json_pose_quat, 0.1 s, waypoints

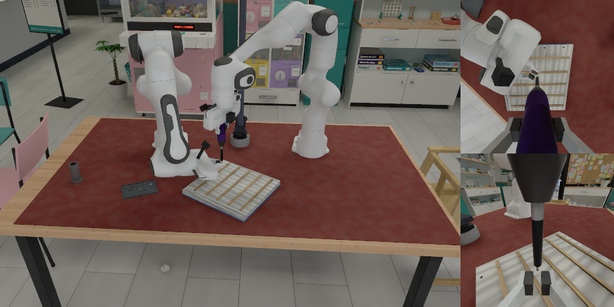R 378 -79 110, -42 90 -16, 91 42 0, 9. L 373 -60 274, -2 -3 -100, -85 52 0, 35. Camera 1731 66 973, -86 -6 -51, -7 100 0
{"right": {"position": [0.378, -0.079, 0.110], "rotation": [0.548, -0.410, -0.640, -0.348], "gripper": 0.009}, "left": {"position": [0.373, -0.060, 0.274], "rotation": [0.016, 0.487, -0.873, 0.007], "gripper": 0.035}}

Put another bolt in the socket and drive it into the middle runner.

{"right": {"position": [0.410, -0.140, 0.109], "rotation": [0.483, -0.418, -0.696, -0.327], "gripper": 0.010}, "left": {"position": [0.331, -0.033, 0.254], "rotation": [0.014, 0.484, -0.875, 0.008], "gripper": 0.026}}
